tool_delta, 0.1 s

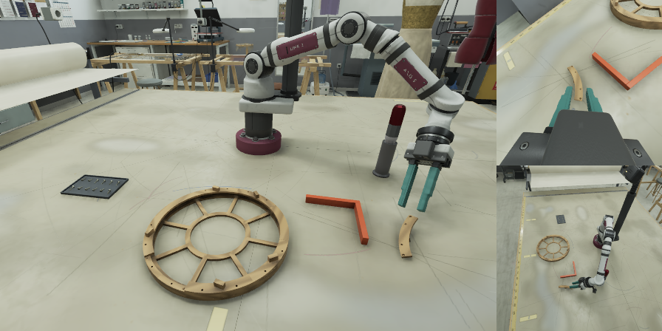R 357 356 451, -39 74 -55, -58 27 77, 27. Camera 418, 0 49 87, 100 1 0

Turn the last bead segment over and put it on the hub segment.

R493501507
